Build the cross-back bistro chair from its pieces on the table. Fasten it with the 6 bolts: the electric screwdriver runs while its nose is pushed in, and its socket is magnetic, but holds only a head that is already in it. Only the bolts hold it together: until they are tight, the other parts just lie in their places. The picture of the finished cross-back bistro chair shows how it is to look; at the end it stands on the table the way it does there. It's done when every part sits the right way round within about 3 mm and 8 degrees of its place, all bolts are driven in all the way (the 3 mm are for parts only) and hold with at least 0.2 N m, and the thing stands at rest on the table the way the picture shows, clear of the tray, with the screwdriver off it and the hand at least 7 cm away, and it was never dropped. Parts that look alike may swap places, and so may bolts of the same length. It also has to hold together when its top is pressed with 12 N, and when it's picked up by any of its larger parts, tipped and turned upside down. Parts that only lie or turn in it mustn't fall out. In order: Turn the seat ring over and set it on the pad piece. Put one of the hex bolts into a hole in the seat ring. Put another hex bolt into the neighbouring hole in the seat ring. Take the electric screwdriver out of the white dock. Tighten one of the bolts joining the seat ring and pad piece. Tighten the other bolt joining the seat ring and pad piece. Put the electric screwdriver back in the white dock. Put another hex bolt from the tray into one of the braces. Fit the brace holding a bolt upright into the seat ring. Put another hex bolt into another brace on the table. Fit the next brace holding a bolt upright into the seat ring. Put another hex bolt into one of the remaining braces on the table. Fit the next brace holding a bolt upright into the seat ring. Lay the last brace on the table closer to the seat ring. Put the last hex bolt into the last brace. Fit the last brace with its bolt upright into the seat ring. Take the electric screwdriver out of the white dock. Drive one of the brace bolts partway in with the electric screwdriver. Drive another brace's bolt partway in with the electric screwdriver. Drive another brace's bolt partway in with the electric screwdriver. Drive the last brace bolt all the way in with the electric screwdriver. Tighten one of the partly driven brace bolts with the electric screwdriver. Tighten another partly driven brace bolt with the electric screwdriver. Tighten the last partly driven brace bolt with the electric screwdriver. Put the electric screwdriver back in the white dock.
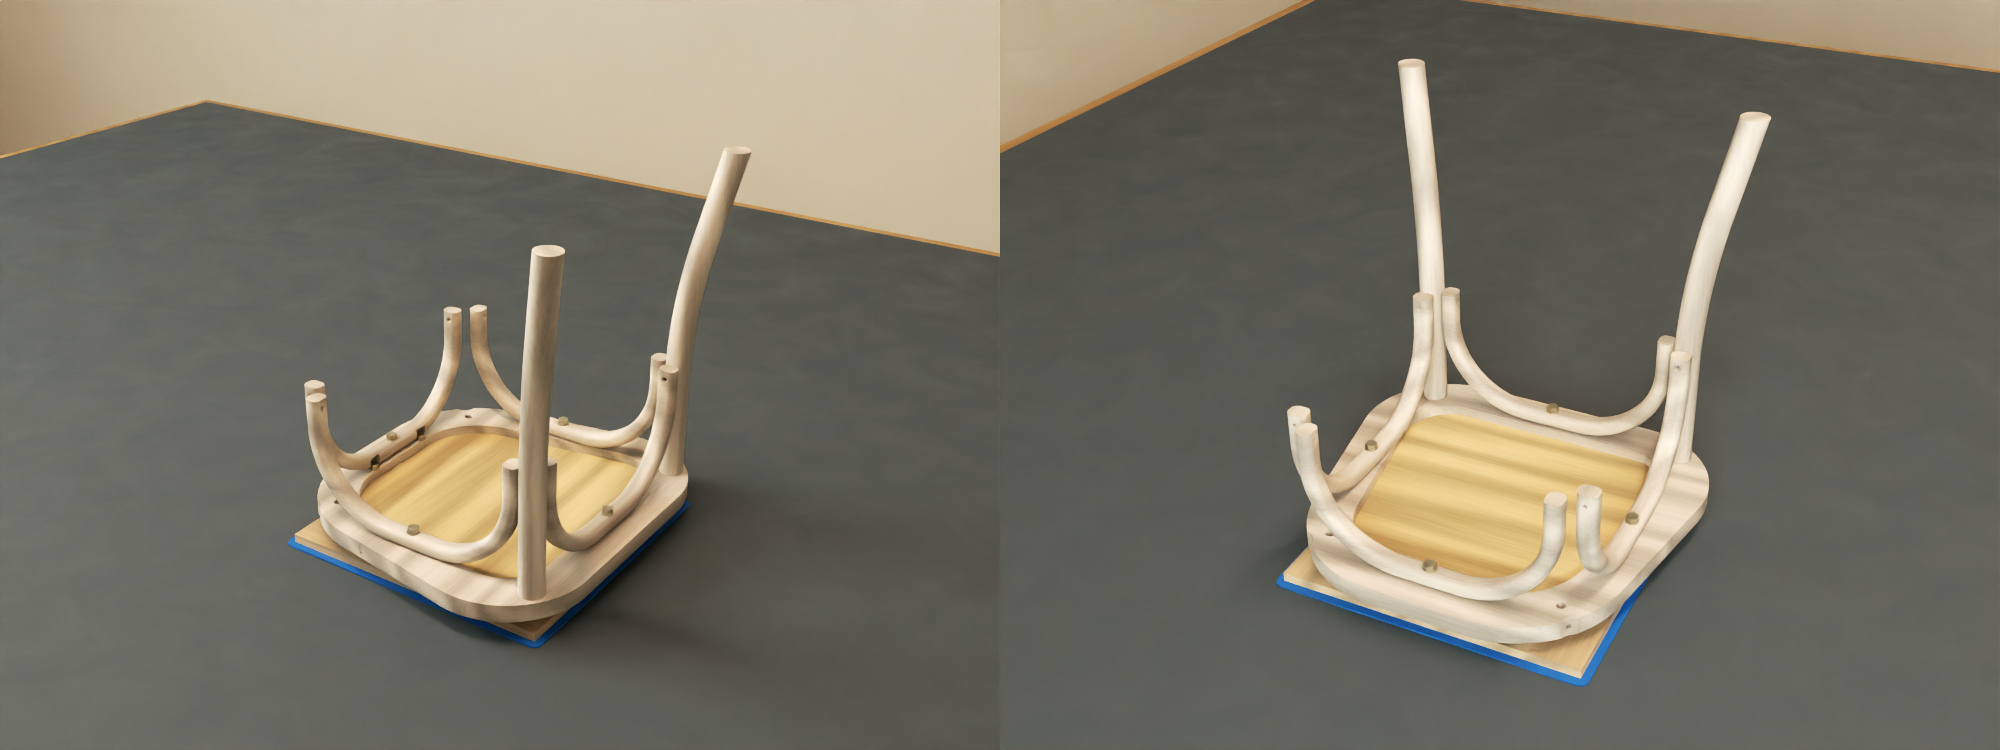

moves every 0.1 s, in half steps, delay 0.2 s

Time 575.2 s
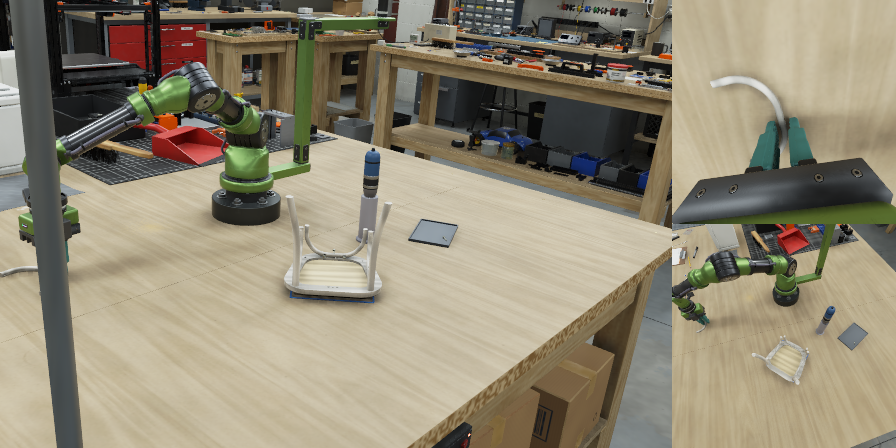C521 R373648544501600500559500581011e435560579

hold
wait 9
R500498500
R500486500
R504470499500502500500
R524468489500508500500
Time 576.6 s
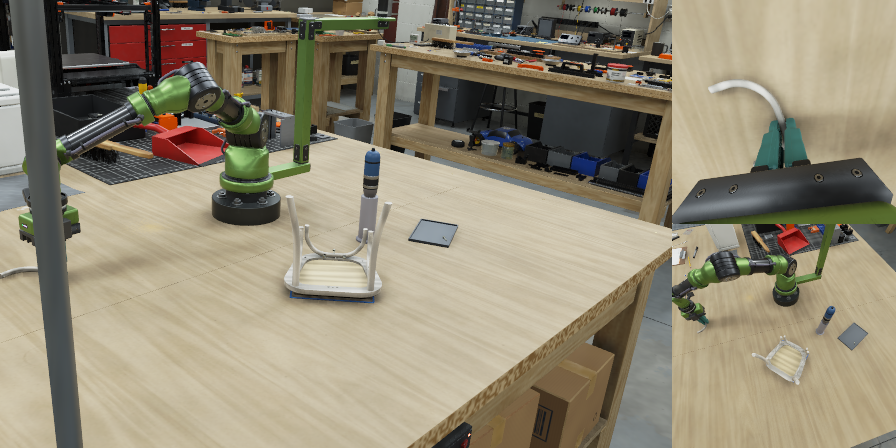C521 R374648544501600500559499581009e435559579

R544476480500516500500
R568486467500526500500e558496493
R587496460500534500500
R596500458500542500500
R598498455500550500500
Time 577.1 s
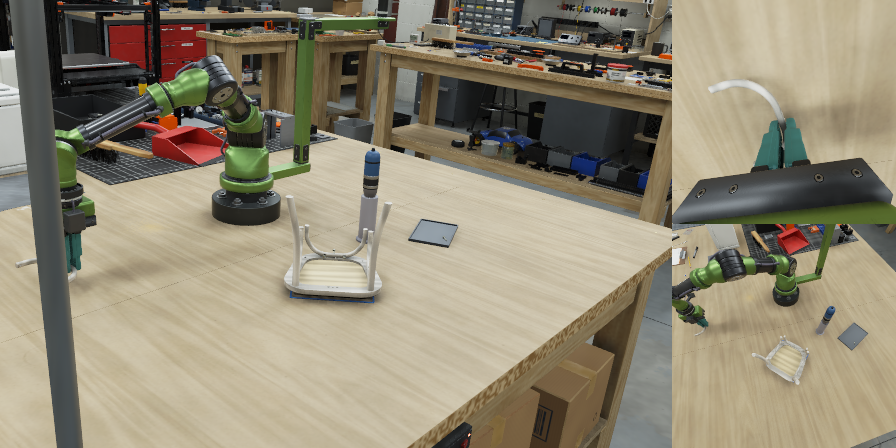C521 R383641540501600499568500573009e443556580

R595500454500554500500e575520494
R593504454500556500500
R596504458500558500500
R599500459498558501500
R597500460498558501500e565530503
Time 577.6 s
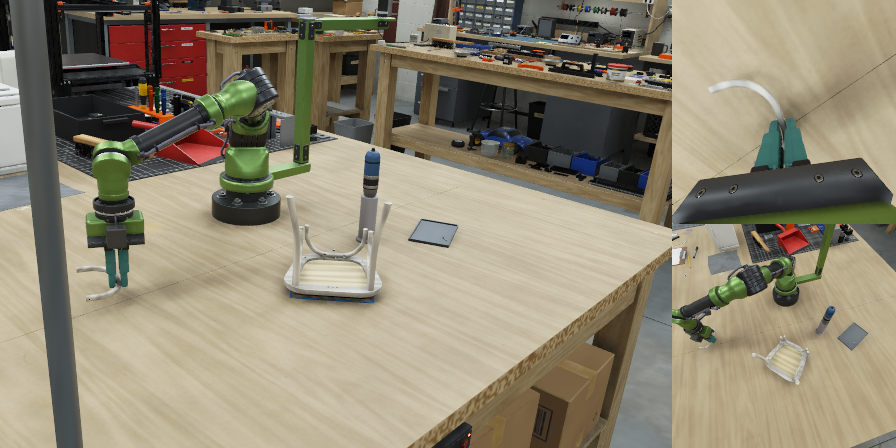C521 R412642526500600499596500529009e463560578

R594502458499558498500
R596502458499554498500
R596500458498550499500e545536505
R592500459498546501500
R587502460500538500500
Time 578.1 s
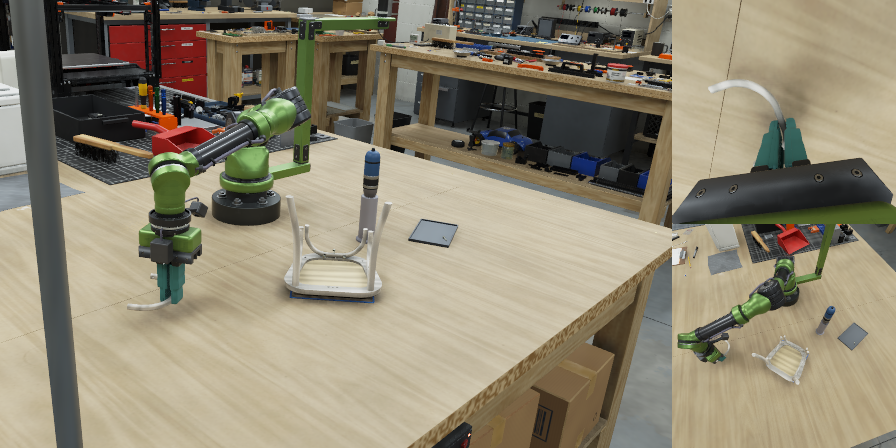C521 R438642515499600499597500476009e480568579

R576508465499528498500
R561514473498520499500
R536522486498512499500
R511526495
R498520501
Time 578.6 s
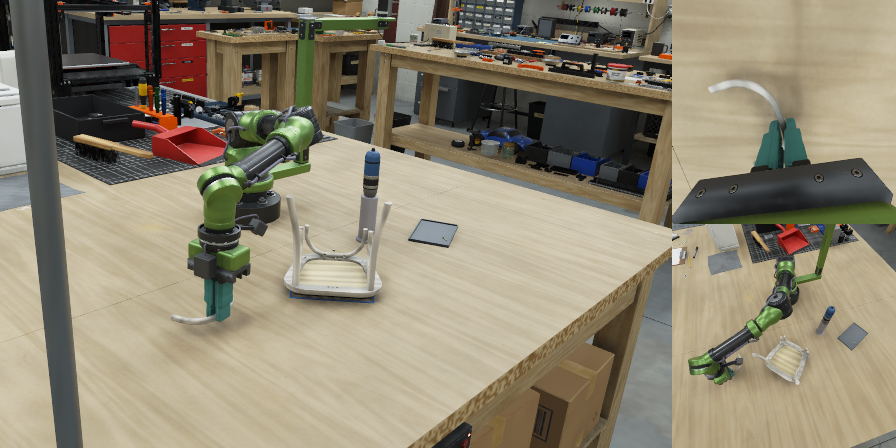C521 R459644506499600498586500450009e486576579

R496512501
hold
hold
hold
hold
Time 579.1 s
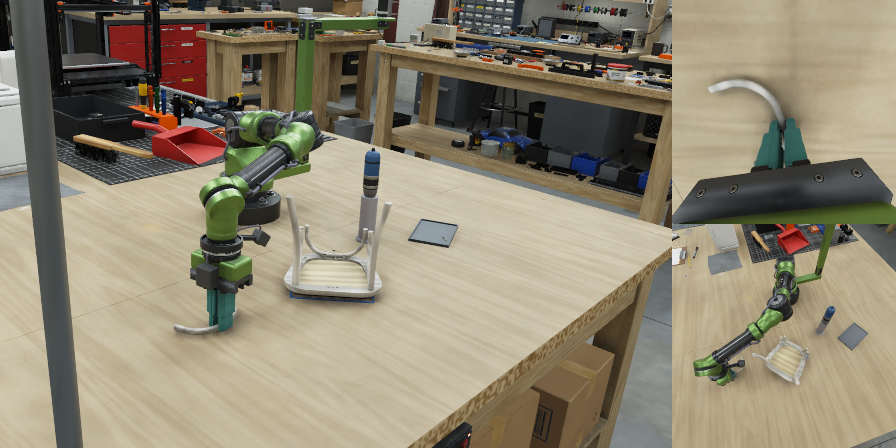C521 R459648506500600498586499449009e487579579

hold
hold
hold
hold
R500500500500500500515
R500500500500500500513
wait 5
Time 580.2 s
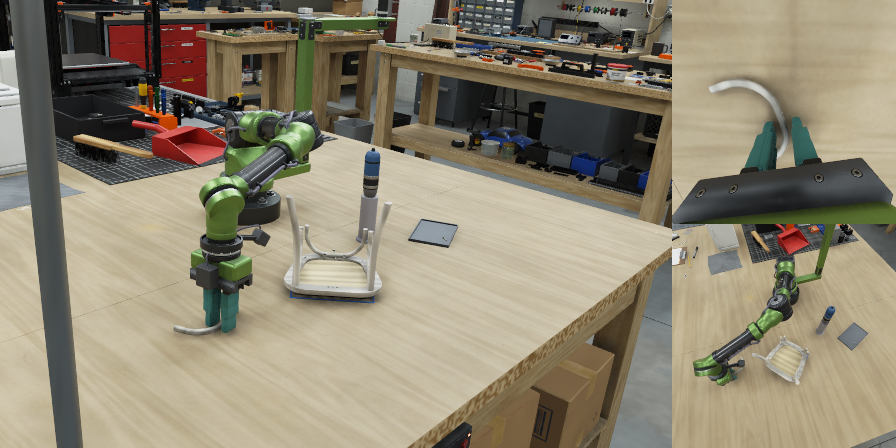C521 R459648506500600498586499449022e487579579

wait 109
R500498500
R502484501
R505466503502498501506e503490505
R511444511503492503500
R520428521505486505500
R526418528508482506500
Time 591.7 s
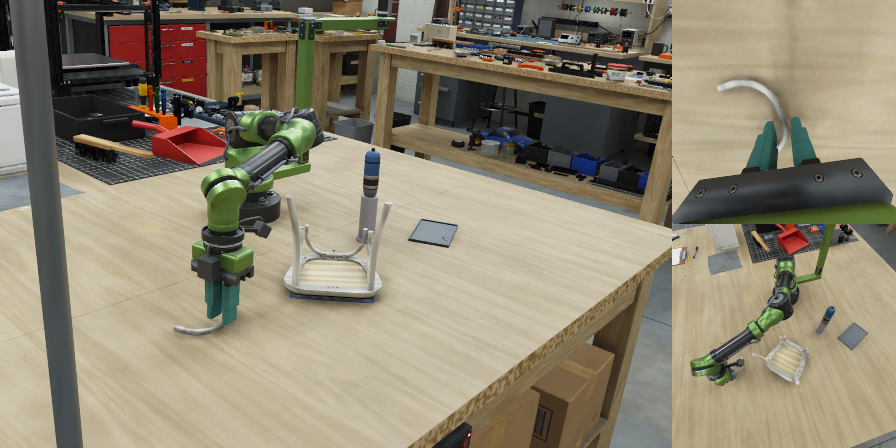C521 R459643506499600499587501450022e487577579

R527412530510480508496
R529406530511476510500e509458525
R532404529511474510500
R533408530513470511507
R535410532513468511500
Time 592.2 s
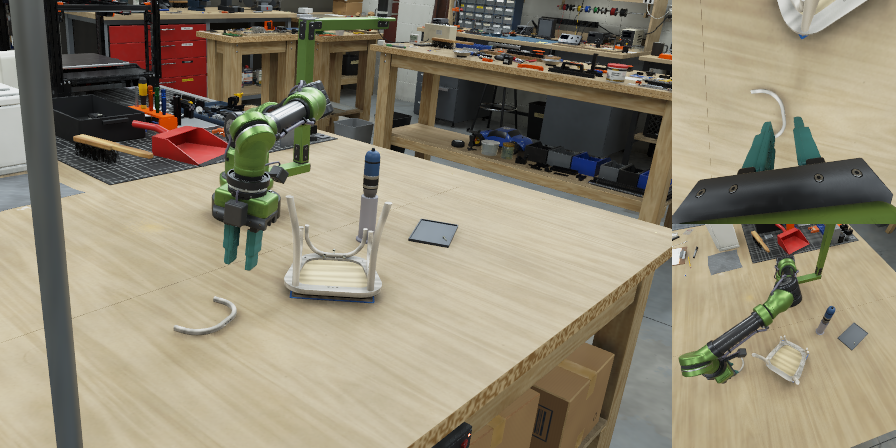C521 R467619514491599505594510468028e491565586

R538412533513466511500
R540414535514462513500
R543418536516458512500
R544426540516456512500
R550438549514454513500
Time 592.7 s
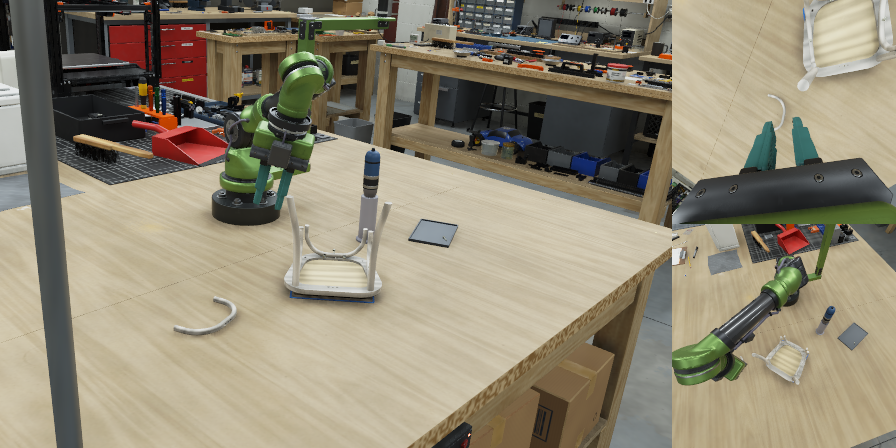C521 R477594523477597512597523503025e491554592

R561452556514452515500e535482546
R566472561517450516500
R570486560516448514500
R570494562516444514500
R569498564515442517500
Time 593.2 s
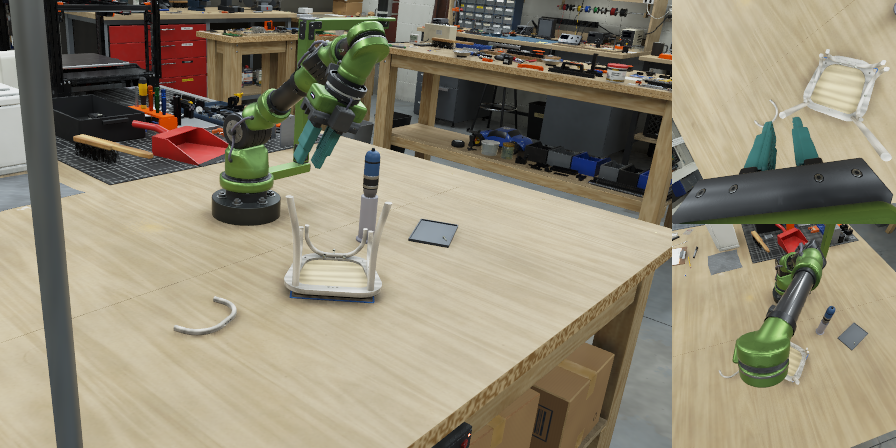C521 R493581538459591510582531549025e497548603

R570500566512442515500
R569498564512442515500e525486578
R568496562512440515500
R572496561512440515500
R574498559510440514500
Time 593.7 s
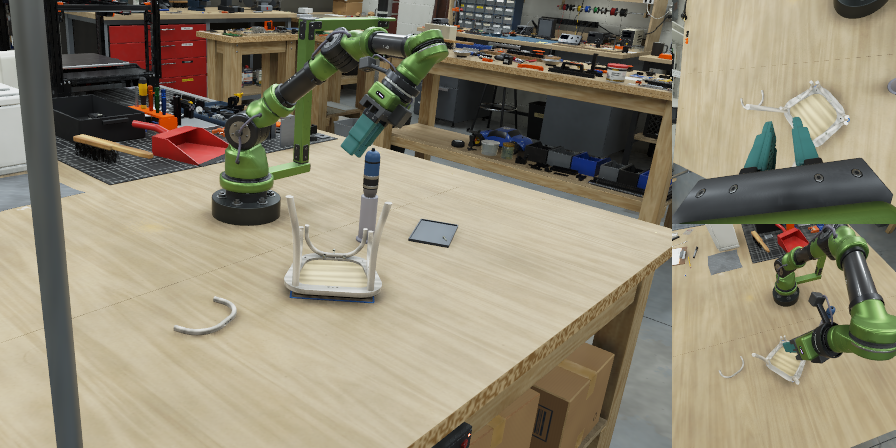C521 R513580555445583494538531587025e506543624

R573500557508440514500
R571506556508440514500
R568512554508440514500e501496558
R563522556507440512500
R559530559506440513500
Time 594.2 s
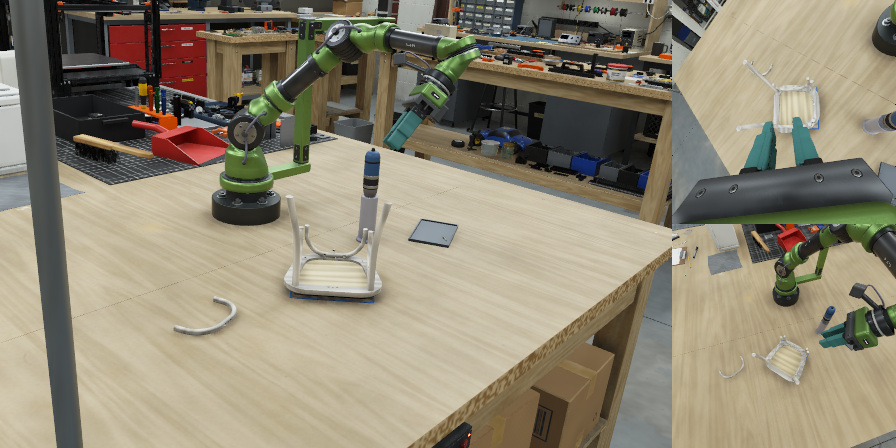C521 R532581571445577468479524595025e507540641

R556542562504440514500e474478542
R554550562503440512500e469474523
R553558558503438512500e469474506
R550564555501438512500e474478497
R546568556499440511500e480484495
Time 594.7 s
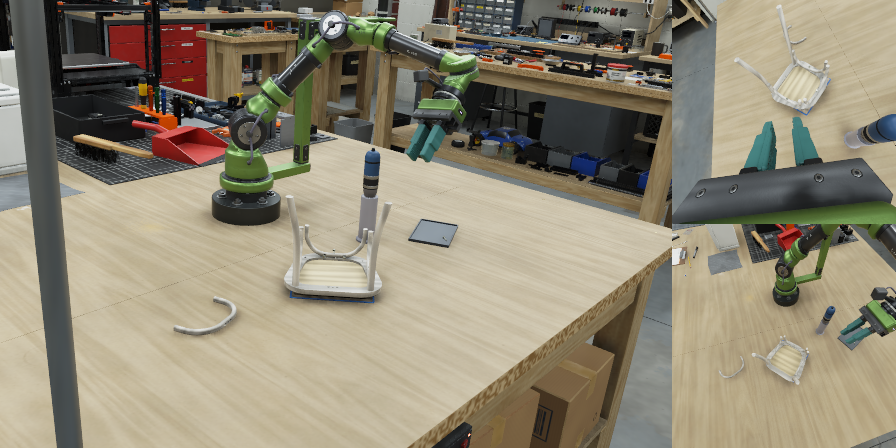C521 R548591587461573443428515568025e502535653

R544570557498442509500e489492497
R545572558498446509500
R547572558498448509500e510508508
R547572558498450507500e516512500
R545572558497454505500
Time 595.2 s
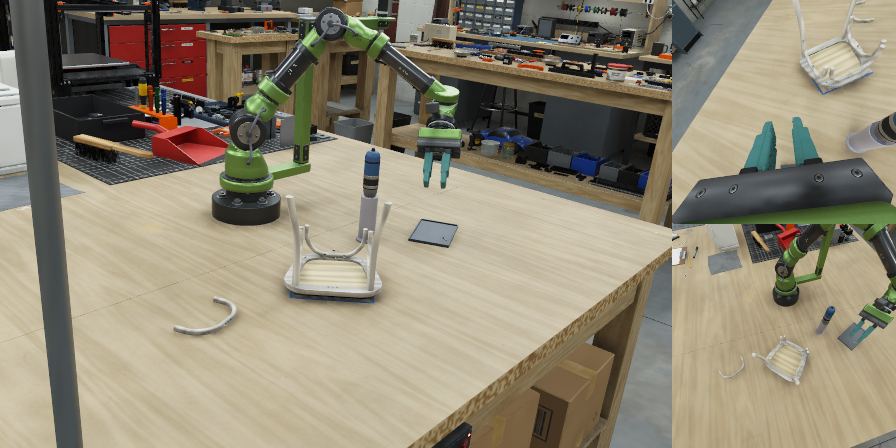C521 R561611603490569428402506519025e499533653

R540572558497458505500
R535572553497464505500e529528507
R524568537499474502500
R513560519499482502500
R505548509
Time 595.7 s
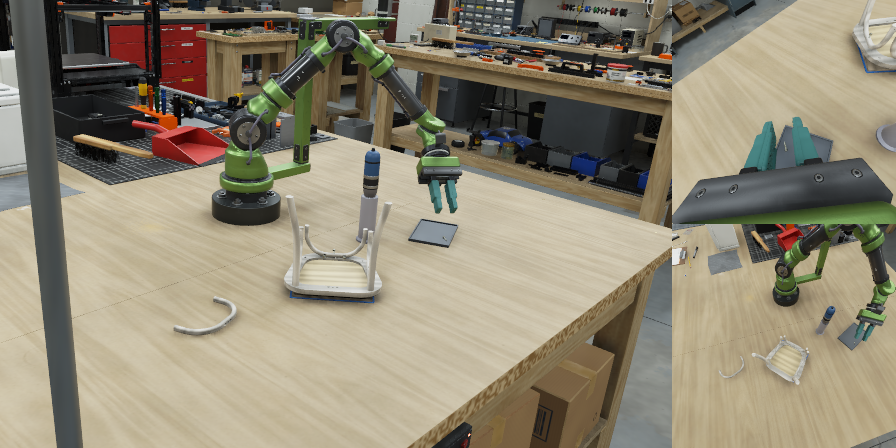C521 R572630618515567427402501480025e505538656

R501536502500498500500
R500520500
R500506500
hold
hold
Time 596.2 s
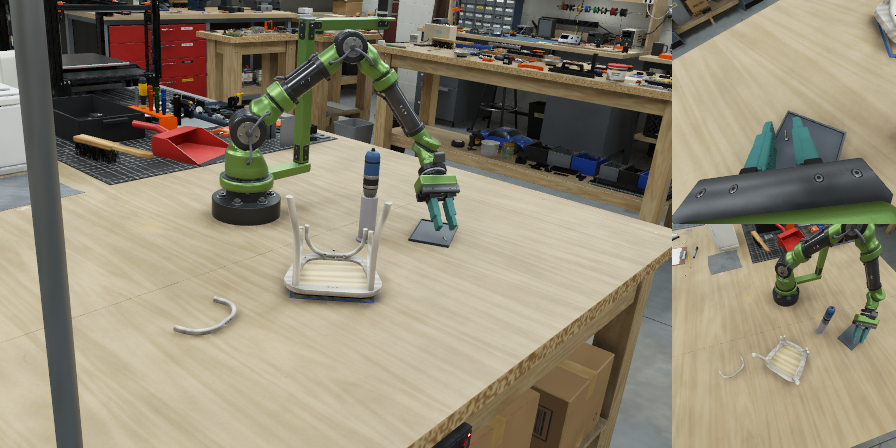C521 R573640620519566428403500474025e510544657

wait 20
R500506500500498500486
R501514502
R501520502500498500500
R502518499
R501514498500498500500
R500510500
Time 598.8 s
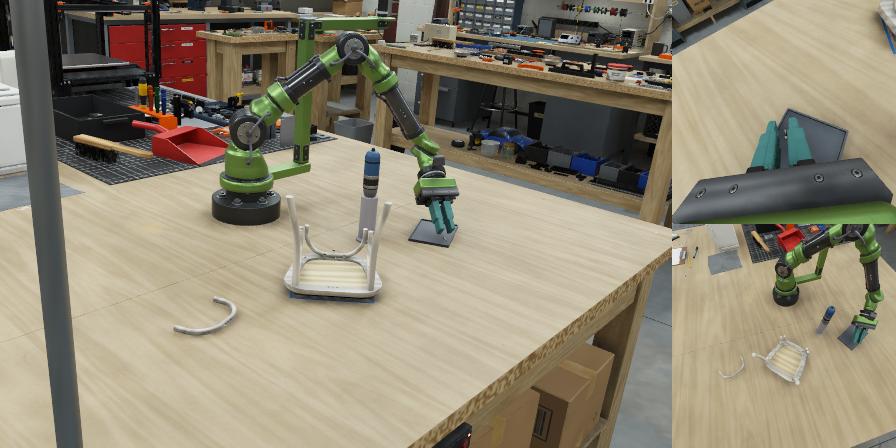C521 R573643620520566428404500473011e511545658

hold
R501502502
R500500500500500500489
R500500500
hold
hold
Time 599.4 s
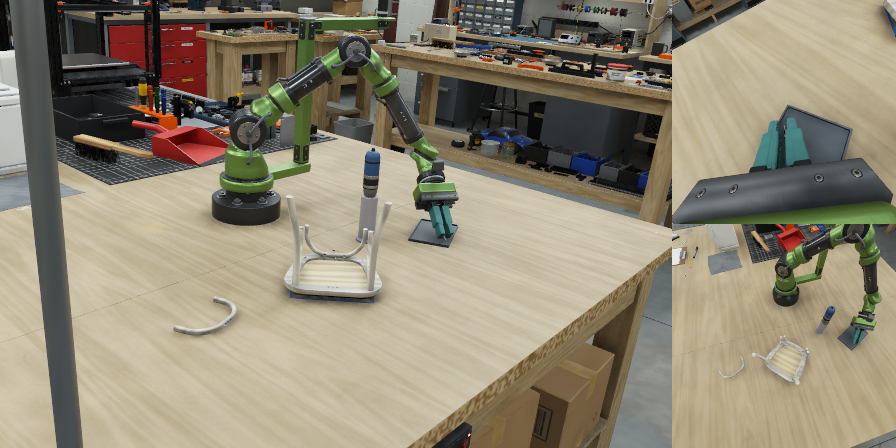C521 R573645620521566428404500472011e512547658

hold
hold
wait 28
R500492500
R499474498502502499500
R494454493505506495500
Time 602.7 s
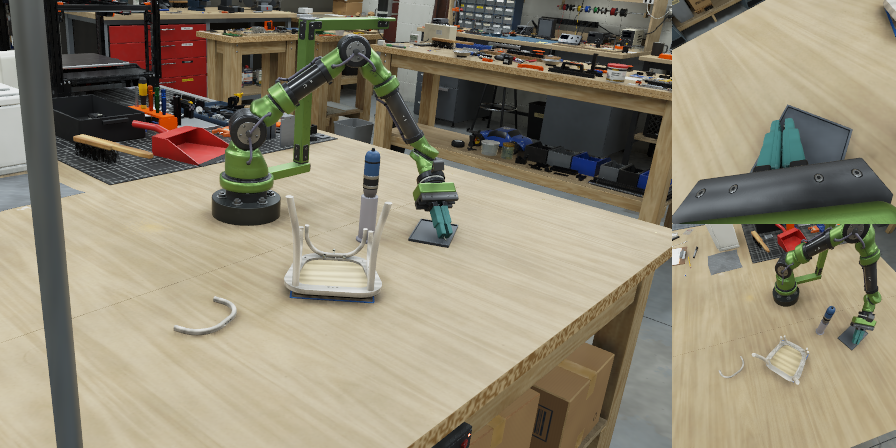C521 R573645620521566428404500472006e512547658

R484434486508514485500
R473422478513522478500
R464416472518530474500
R459414470521534470500
R460414465522538467500
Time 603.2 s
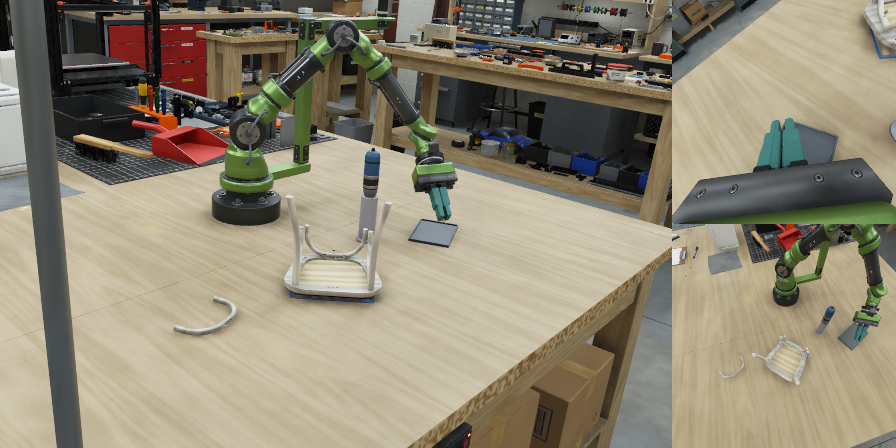C521 R570631617521569430402511482006e503536654

R459416463522542467500
R460420465524544465500
R460422467523546463500
R461424469524546465500
R463428469524546465500
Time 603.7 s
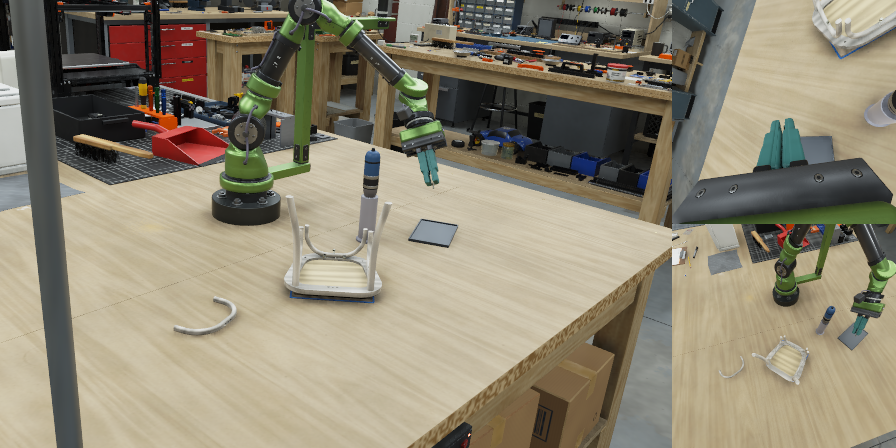C521 R560610609520576438409538518006e481522647

R462436467524548465500
R461446463524548467500
R460452459524548467500
R457456456524548467500
R453464455524548467500
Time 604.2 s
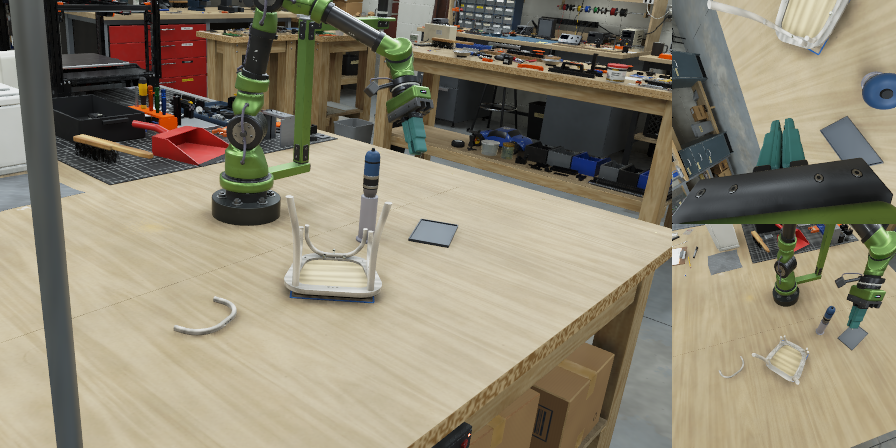C521 R548589599522583448449555566006e463517645

R450472453525550469500
R450482451525550469500
R448490452523550469500
R448496452523550471500
R450500451525550470500
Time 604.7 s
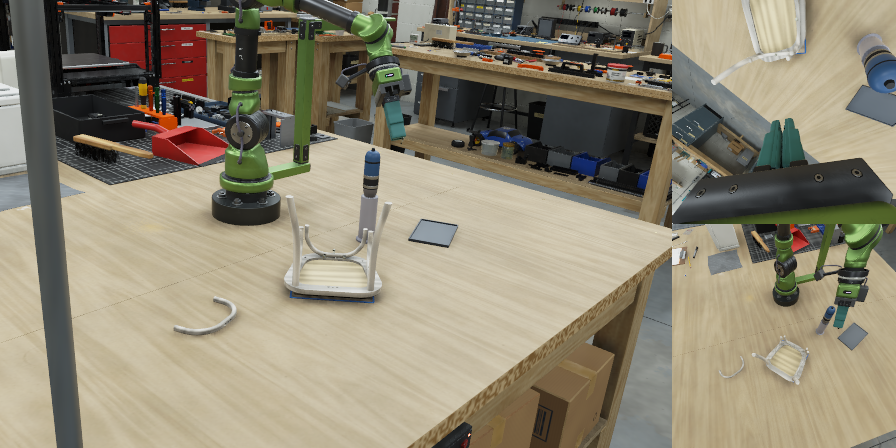C521 R535580586526586457504544590006e451517645

R450498453525548470500
R450498453525548470500
R450500453525550470500
R450500453526550472500
R448500454526550472500
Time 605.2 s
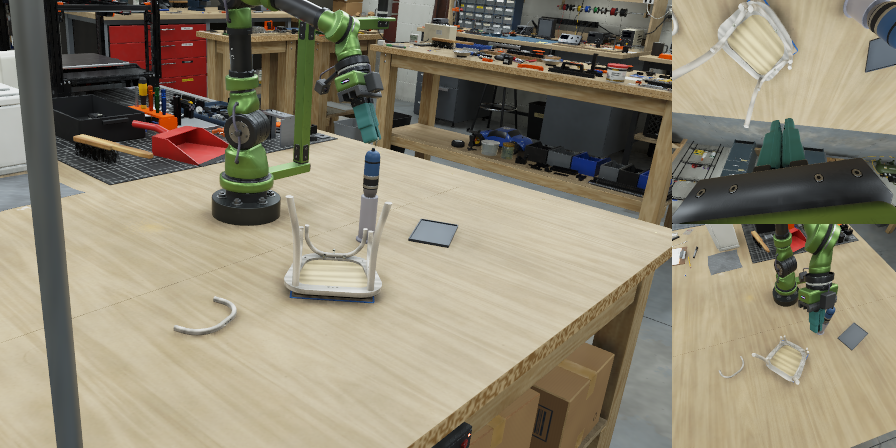C521 R521580573533587464555514583006e446517646

R448500454528550472500
R447500456528550472500
R447500456528550472500
R448500452528550472500
R447500450528548472500
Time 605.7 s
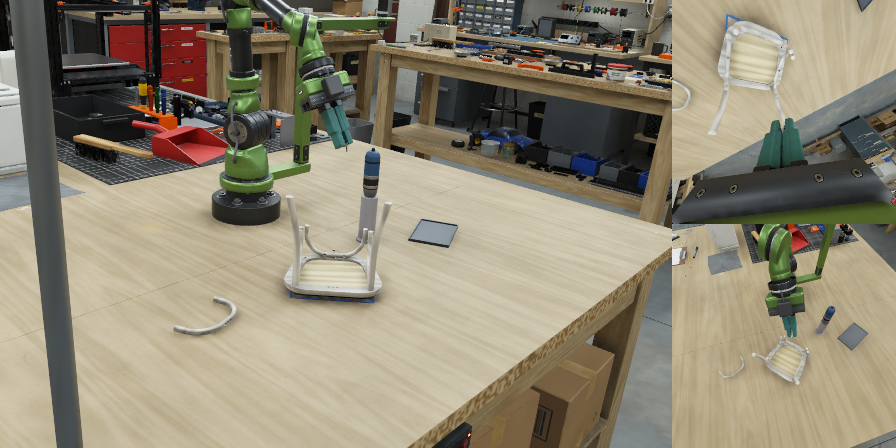C521 R507580561540586469585477546006e446517645

R446502452530548473500
R444506453530548473500
R444512453530548473500
R446516452532548471500
R447524450532548471500
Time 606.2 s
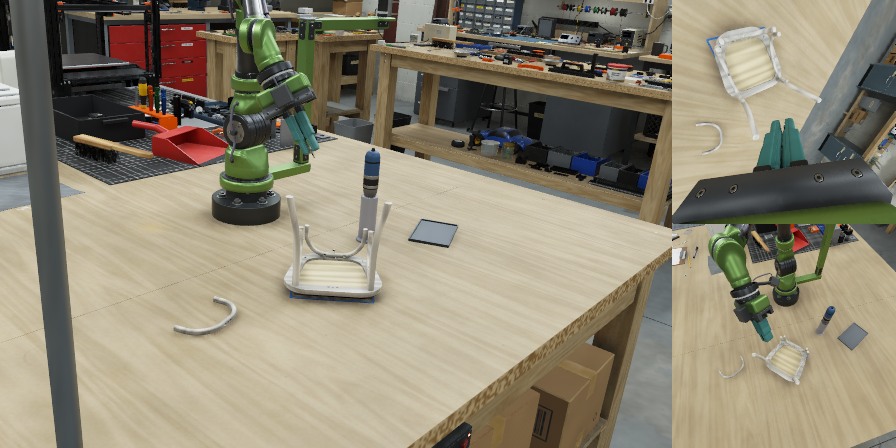C521 R492580548549583472585448494006e454517639

R452536451532546473500
R457546456532546473500
R461552461533546470500
R461560463533544470500e524538419
R463570462534544472500
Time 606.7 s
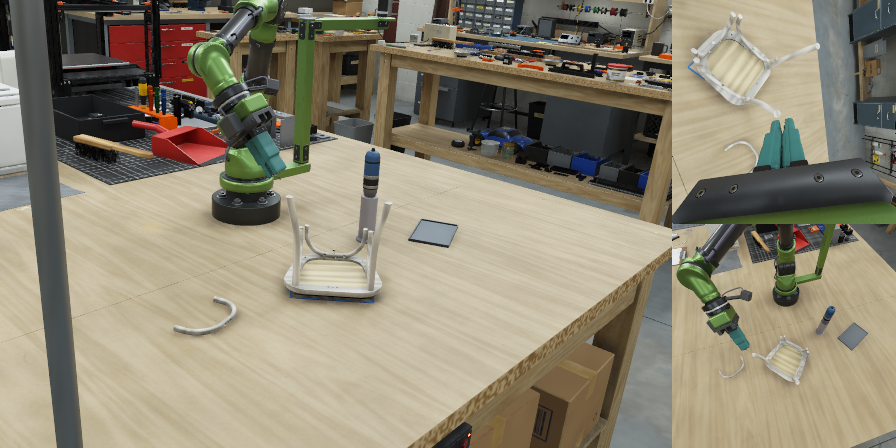C521 R478588535558577473554438443006e465522622

R467578463536544472500
R470584465535542470500
R468588465535542470500
R464588466535540470500
R464586466534536472500
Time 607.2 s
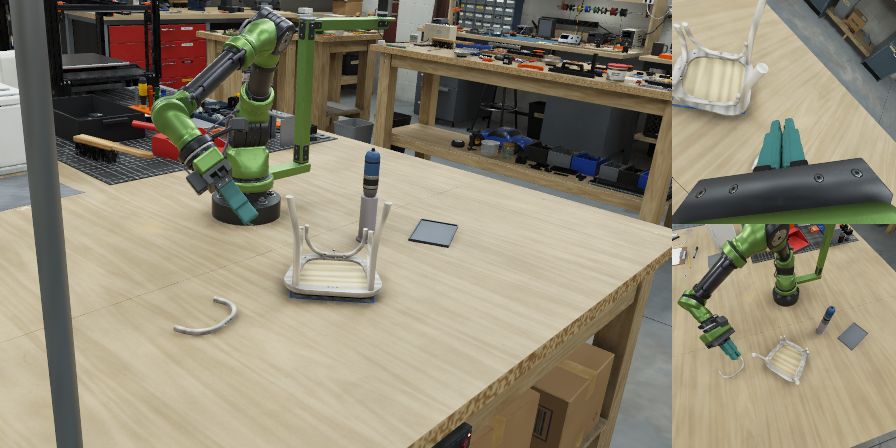C521 R468608524567568471508455411006e468535599

R465584468531532475500
R465580470527528476500
R470574475521524480500e475572455
R480564479517518485500
R491552482512512491500
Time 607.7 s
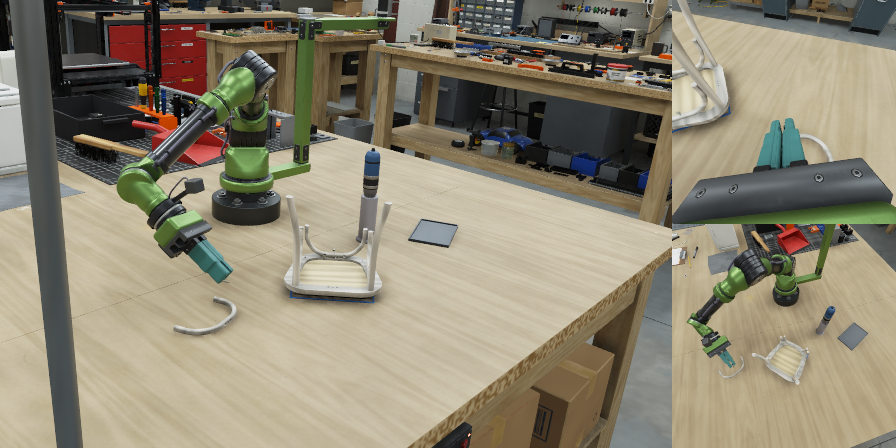C521 R458631515574559468469487406006e461555580

R501540487507506496500
R507528494
R504512499500502500500
R502502499
hold
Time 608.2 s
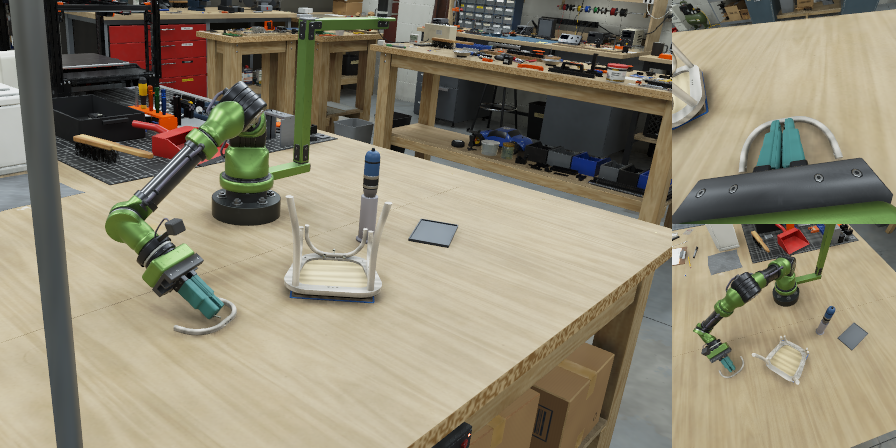C521 R456644511576556466460500409006e458567574

hold
hold
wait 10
R501502498499500496500
R505502497498500494500
R505502497
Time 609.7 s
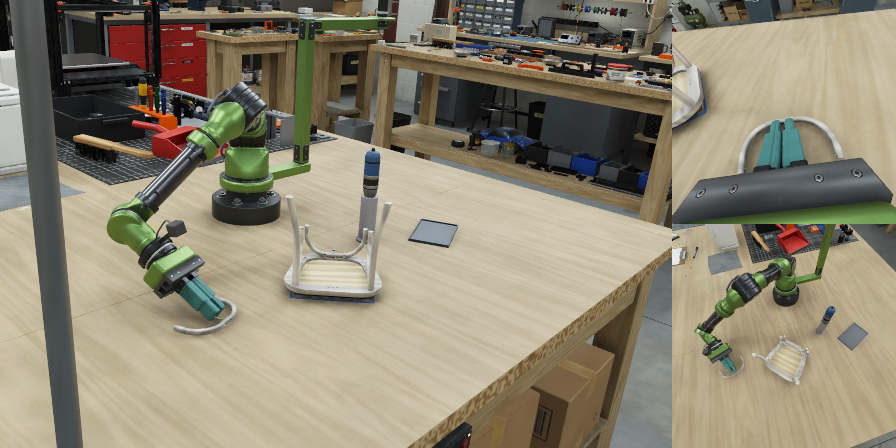C521 R457645511576555466459500409006e458567574

R505502497
R505502497501500502500
R506500498501500504500
R506502498502500506500
R505502497
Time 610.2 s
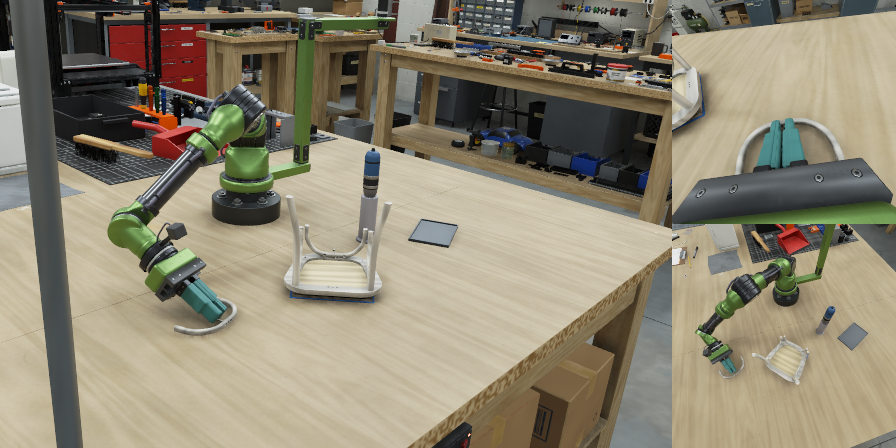C521 R458645510577554465459500409006e458568574

R505500497501500504500
R506500498
R506500498501500502500
R508502498
hold
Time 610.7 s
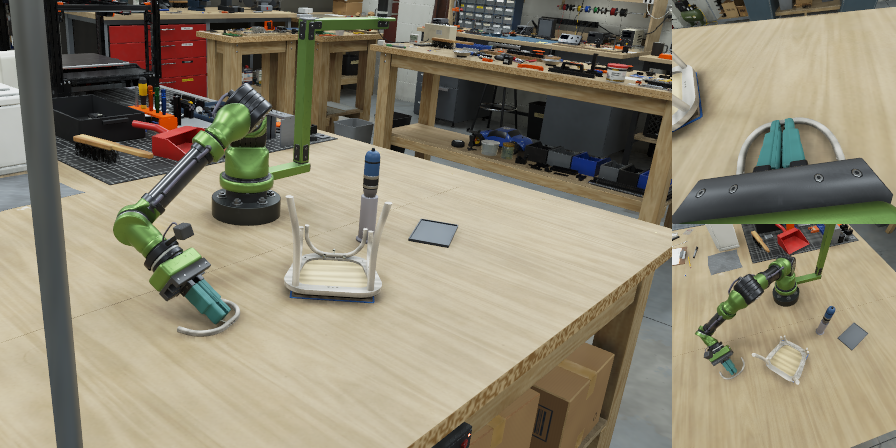C521 R459645509575557466459500409006e460567574

hold
R500500500
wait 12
R496500501
R496498501499500498500
R500496500497500490500
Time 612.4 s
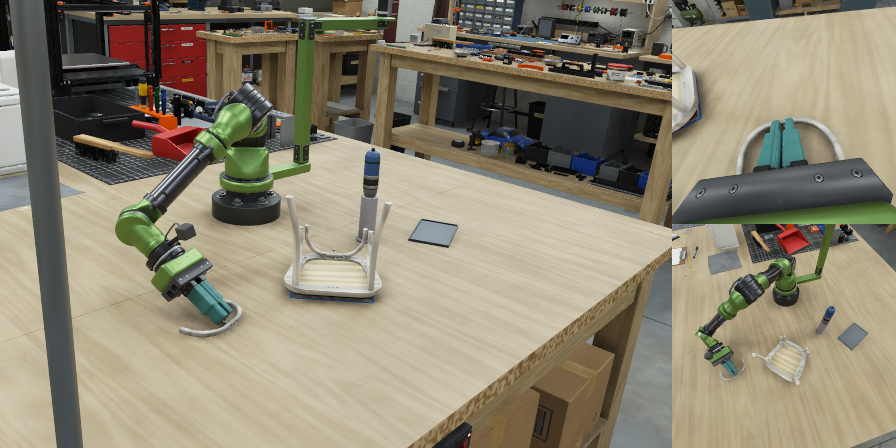C521 R460646509575557466459500409006e461567574

R502496499495500491500
R501498498497500495500
R503498497500500500500
R504500499
R506500498501500504500
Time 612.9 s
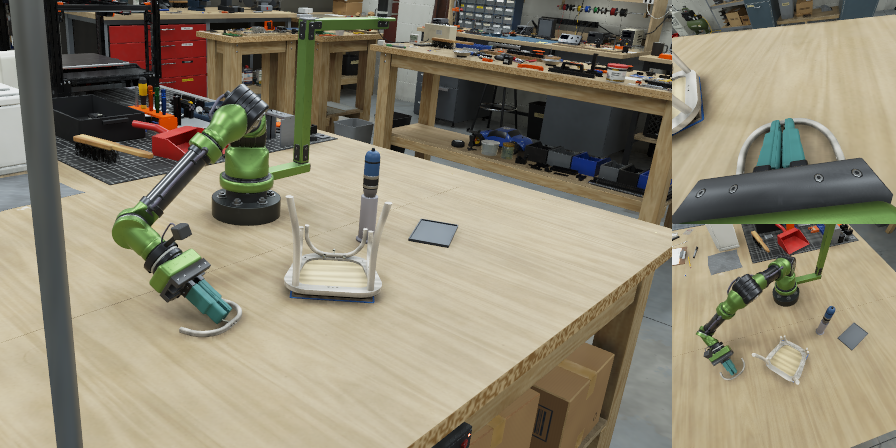C521 R460645509577553465459500409006e459568574

R508500498503500505500
R508500498503500505500
R503502497501500504500
R503502497
R506502498501500502500
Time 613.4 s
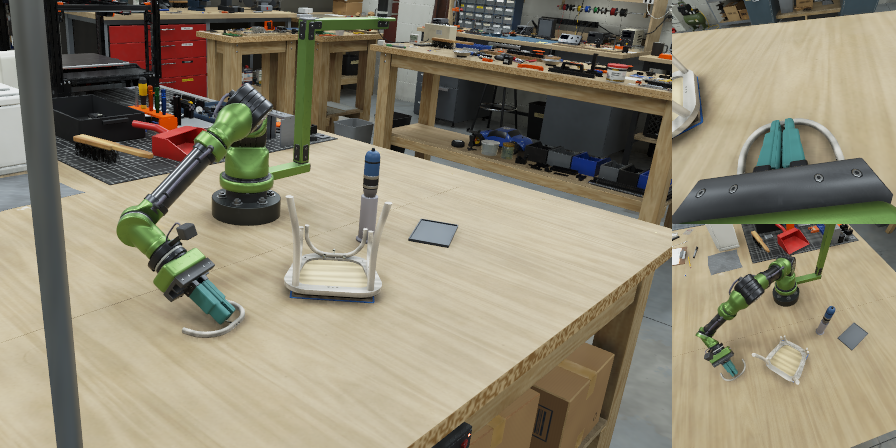C521 R462645509576556466459500409006e461567574

R506500498
hold
hold
R500500500
hold
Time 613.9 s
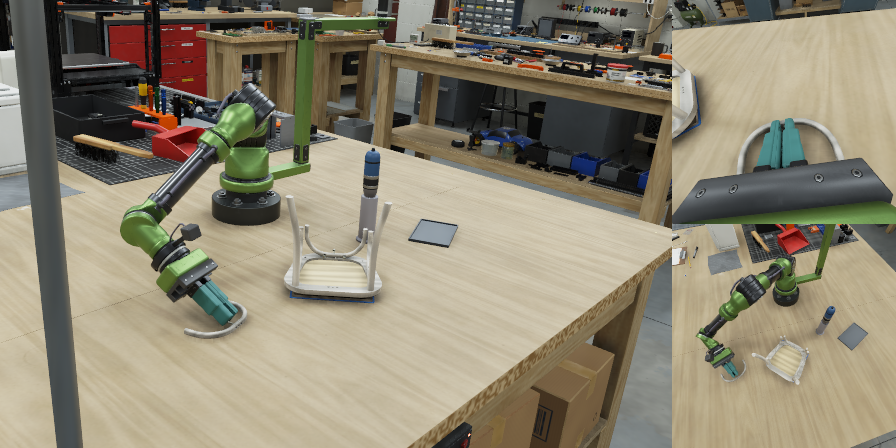C521 R463645508575557466459500409006e462567574

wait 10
R498500501
R497502503
R496502501499500496500
R499502498495500491500
R504502499
R504500499
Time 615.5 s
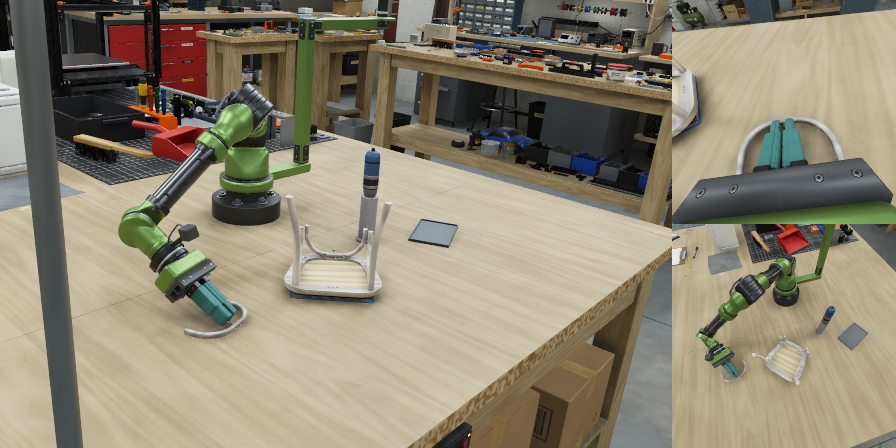C521 R462645508575556466459500409006e462567574

R505500497501500502500
R505500497503500503500
R505500497503500503500
R506500498501500504500
R506500498502500506500
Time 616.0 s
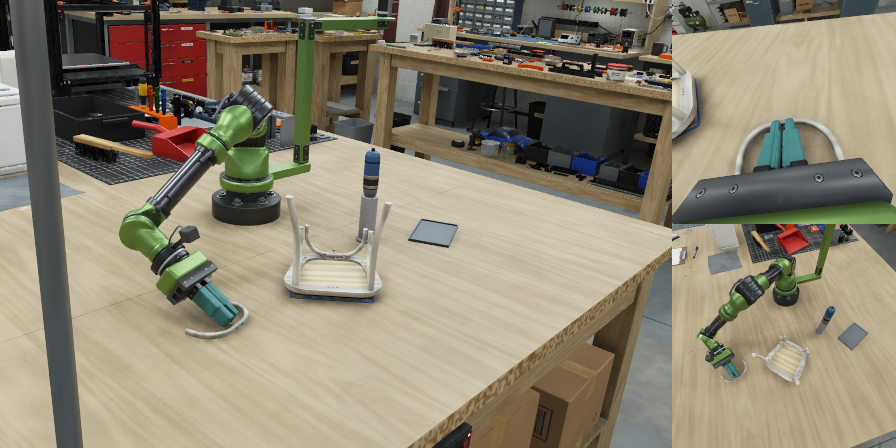C521 R463645508576555466459500409006e461568574

R508500498
R507502496
R505502497501500502500
R504502499
hold
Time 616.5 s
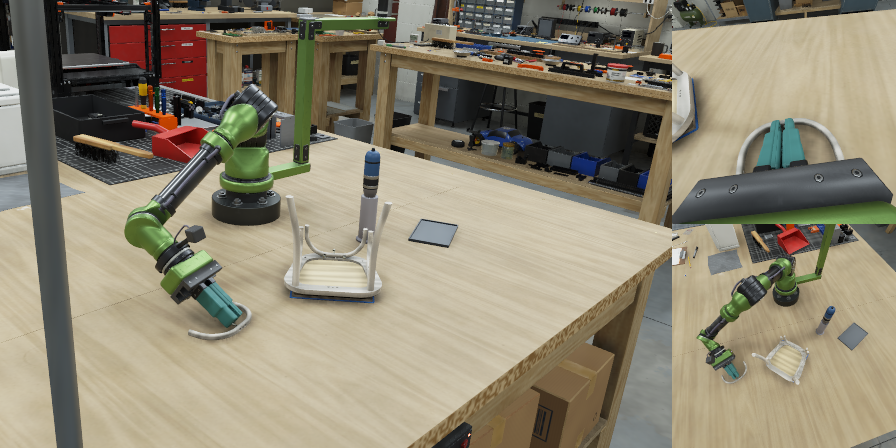C521 R465645507575557466459500409006e463567574

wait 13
R498502501
R496502501499498498500
R496502499498500492500
R499498496495500489500e488512493
R501498496495500491500
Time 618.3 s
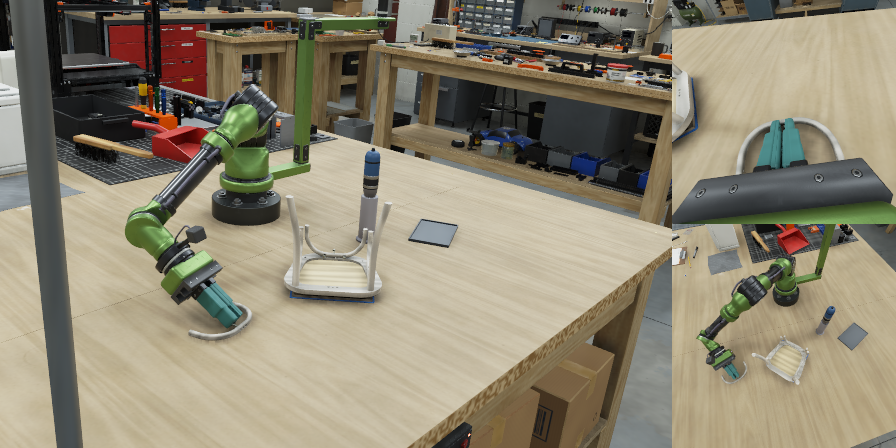C521 R465646507575558467459500409006e463568574

R503500497
R504500499501500502500
R506500498502500506500
R507500496
R505502497501500504500
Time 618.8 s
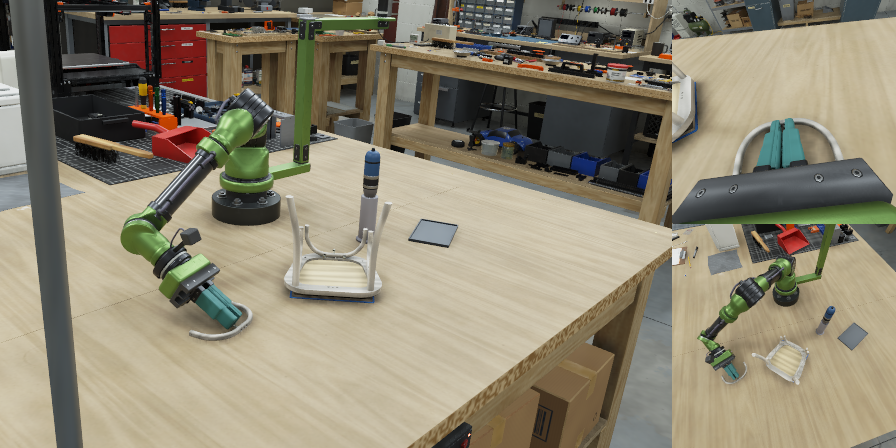C521 R465646506578553465459500409006e462569574

R504502499503500505500
R506502498
R509502495501500502500
R509502495
R499500502
